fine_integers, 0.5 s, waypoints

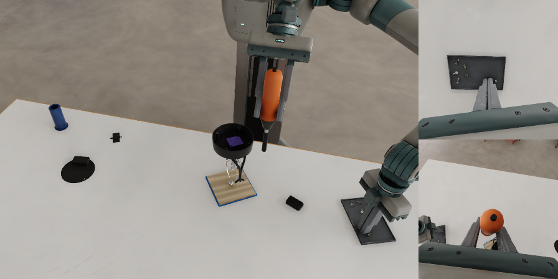R 649 90 1129, 57 0 -82, 0 -100 0, 36. L 629 386 776, 3 -6 -100, 86 52 -1, 2. Base. Camera 1274 125 1626, -71 -19 -68, -26 97 -1
64928,8970,112887,-29957,22,-9404,3645,62861,38575,77584,15126,26857,-621,160,0,0,0

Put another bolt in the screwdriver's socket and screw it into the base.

64898,8991,112997,-29959,25,-9408,2647,62805,36613,82720,18114,23971,-1397,0,3,-2,0
